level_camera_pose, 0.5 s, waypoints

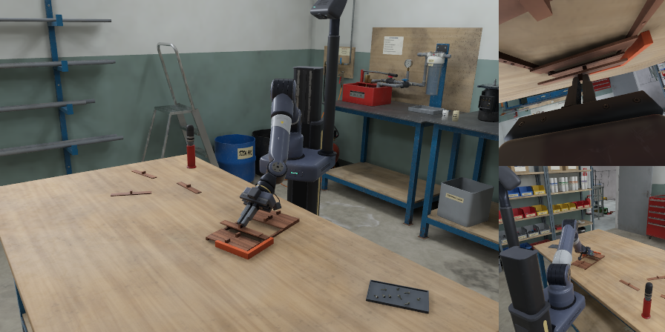R -19 611 1337, -52 56 -65, 78 0 -63, 7. Base. Camera 660, 0 30 95, 100 0 0
R495653584448556435578500437007 B500500500

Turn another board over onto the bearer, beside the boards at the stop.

R496653583446550432579501438004
